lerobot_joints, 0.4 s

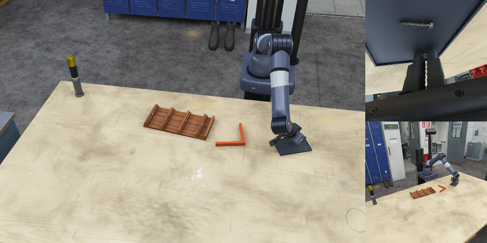R joints -9 66 58 32 86 40, 526 191 19, -50 45 -74, -67 -74 0, 6. Torso joints 430. Base. Camera 1846 -49 1256, -73 -16 -67, -20 98 -2
{"j1.pos": -8.9, "j2.pos": 66.3, "j3.pos": 57.8, "j4.pos": 31.5, "j5.pos": 86.2, "j6.pos": 39.9, "grip.pos": 6, "t1.pos": 430.0, "forward.pos": 0.0, "left.pos": 0.0, "turn_left.pos": 0.0}

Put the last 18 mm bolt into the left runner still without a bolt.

{"j1.pos": -7.9, "j2.pos": 62.6, "j3.pos": 60.4, "j4.pos": 30.3, "j5.pos": 85.9, "j6.pos": 40.6, "grip.pos": 0, "t1.pos": 430.0, "forward.pos": 0.0, "left.pos": 0.1, "turn_left.pos": 0.0}
